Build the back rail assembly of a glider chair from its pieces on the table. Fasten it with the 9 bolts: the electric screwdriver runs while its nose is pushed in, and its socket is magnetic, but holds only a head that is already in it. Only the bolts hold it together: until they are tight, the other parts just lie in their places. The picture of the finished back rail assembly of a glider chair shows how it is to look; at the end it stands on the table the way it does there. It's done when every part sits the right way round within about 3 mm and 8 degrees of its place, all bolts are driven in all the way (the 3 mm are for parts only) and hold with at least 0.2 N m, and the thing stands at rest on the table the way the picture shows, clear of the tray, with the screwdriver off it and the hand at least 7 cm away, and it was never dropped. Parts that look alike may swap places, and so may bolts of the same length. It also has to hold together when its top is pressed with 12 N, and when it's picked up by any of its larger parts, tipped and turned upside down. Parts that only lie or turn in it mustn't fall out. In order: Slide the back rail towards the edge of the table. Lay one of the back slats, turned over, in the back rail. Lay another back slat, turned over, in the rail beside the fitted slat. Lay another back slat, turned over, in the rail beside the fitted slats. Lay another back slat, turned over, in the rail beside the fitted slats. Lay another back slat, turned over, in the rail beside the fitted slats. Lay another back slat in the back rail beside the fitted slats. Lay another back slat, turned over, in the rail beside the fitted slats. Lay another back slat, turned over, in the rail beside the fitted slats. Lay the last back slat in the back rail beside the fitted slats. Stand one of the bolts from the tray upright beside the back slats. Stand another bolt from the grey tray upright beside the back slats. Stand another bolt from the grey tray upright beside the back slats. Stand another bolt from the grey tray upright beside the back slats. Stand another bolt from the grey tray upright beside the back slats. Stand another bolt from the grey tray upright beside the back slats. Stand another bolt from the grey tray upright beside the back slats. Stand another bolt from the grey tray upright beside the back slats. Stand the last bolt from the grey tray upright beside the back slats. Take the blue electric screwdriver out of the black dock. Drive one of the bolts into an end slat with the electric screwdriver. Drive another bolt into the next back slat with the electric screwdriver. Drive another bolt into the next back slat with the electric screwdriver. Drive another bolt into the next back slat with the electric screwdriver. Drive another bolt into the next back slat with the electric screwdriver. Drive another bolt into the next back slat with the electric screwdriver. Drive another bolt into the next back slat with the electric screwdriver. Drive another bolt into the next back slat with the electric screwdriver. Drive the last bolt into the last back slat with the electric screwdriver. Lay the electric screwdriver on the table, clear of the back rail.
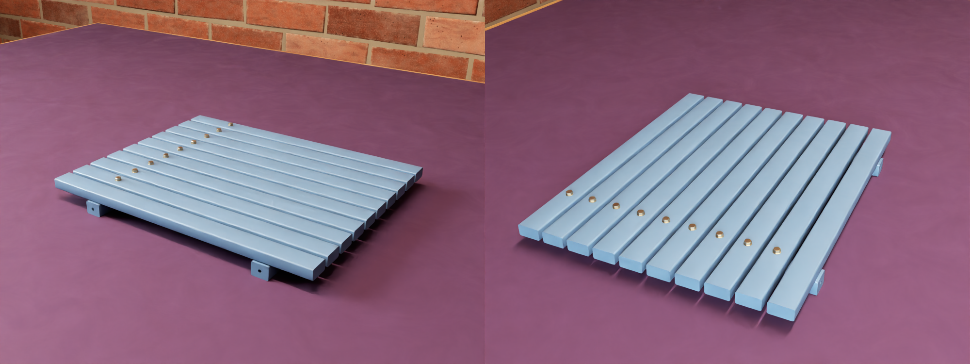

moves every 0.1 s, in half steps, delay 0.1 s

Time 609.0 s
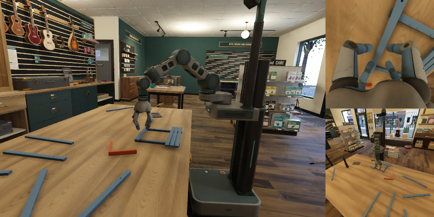C512 R472581501500600500588500453056t500462657i537500658m500537657r463500657e527479525

R488496440500460502500
R490498456500470500500
R494498473500482500500
R498498488500492500500
